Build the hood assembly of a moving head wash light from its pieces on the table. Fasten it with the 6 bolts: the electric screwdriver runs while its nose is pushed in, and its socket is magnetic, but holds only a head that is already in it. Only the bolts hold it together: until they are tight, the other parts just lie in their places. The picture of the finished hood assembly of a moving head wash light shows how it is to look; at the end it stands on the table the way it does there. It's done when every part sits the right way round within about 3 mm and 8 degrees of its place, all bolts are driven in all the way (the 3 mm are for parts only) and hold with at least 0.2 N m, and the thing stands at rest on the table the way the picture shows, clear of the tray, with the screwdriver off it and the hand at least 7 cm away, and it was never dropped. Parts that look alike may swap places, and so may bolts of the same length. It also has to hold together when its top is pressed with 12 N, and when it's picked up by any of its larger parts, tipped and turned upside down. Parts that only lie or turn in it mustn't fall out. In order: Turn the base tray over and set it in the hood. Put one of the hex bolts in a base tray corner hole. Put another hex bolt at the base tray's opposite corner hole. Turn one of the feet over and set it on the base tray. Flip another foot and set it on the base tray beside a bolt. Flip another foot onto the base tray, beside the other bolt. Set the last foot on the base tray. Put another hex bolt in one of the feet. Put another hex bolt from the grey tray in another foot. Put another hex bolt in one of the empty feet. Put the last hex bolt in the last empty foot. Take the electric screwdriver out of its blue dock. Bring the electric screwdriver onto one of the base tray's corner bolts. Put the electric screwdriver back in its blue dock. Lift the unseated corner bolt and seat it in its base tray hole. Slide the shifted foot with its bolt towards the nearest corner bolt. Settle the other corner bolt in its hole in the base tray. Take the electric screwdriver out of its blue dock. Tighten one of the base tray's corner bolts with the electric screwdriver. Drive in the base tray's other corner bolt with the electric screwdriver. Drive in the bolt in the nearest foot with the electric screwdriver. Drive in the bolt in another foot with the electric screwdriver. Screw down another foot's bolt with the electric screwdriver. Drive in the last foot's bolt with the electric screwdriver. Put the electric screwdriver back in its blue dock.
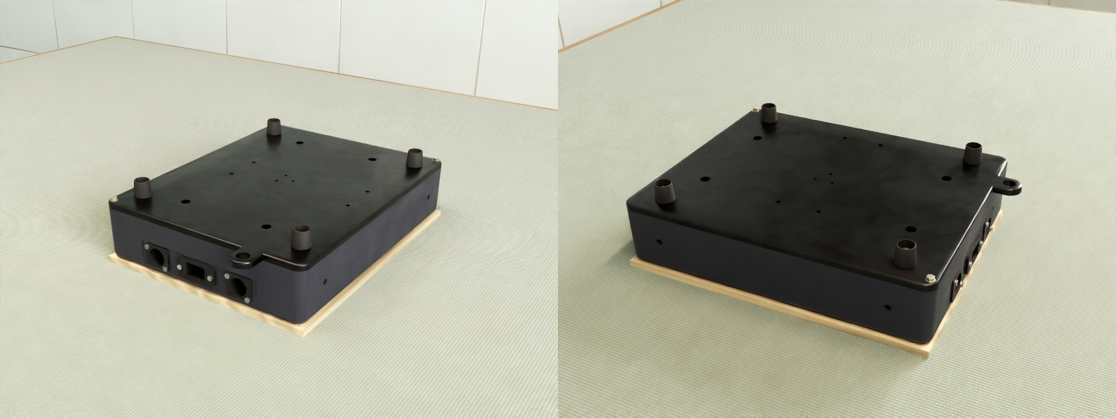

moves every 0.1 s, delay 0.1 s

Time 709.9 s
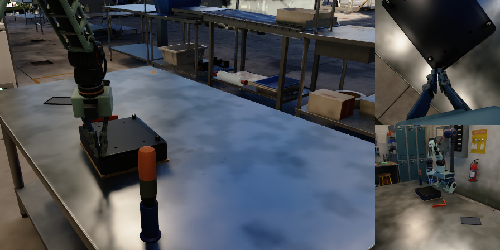C522 R440610473497598517599502510004e433481397

hold
hold
hold
hold
hold
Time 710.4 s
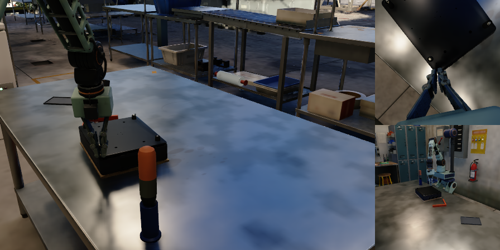C522 R440610473497598517599502510004e433481397

hold
hold
hold
hold
hold
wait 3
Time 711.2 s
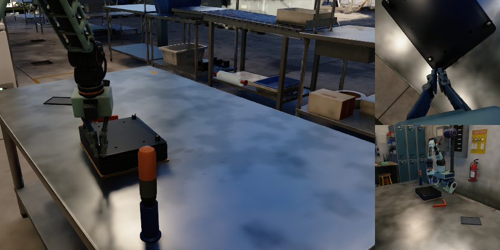C522 R440610473497598517599502510004e433481397

hold
hold
hold
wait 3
R500499500498500500500
R500499501494500500500
